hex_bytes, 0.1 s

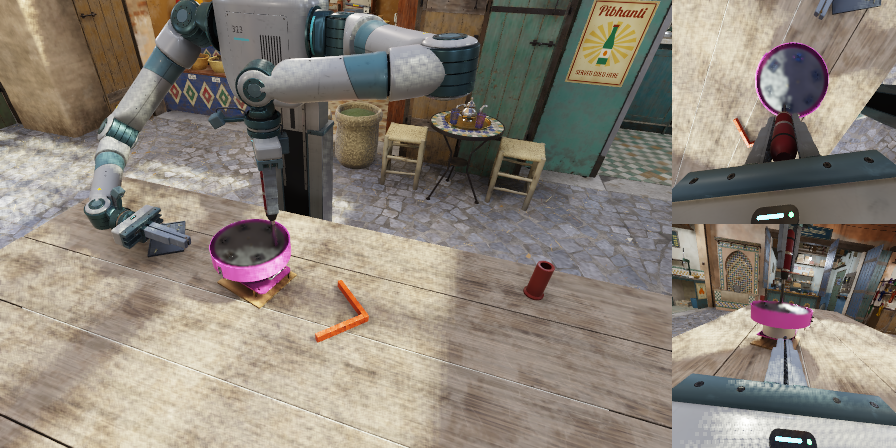R -383 615 756, 94 10 -32, -33 1 -95, 3. L -135 453 692, 0 100 1, -27 -1 96, 30. Base. Camera 698, 1 59 81, 100 -2 0

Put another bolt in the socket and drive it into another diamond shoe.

800800800800800800F3A86C8507C38007FC7A0D8A800800800
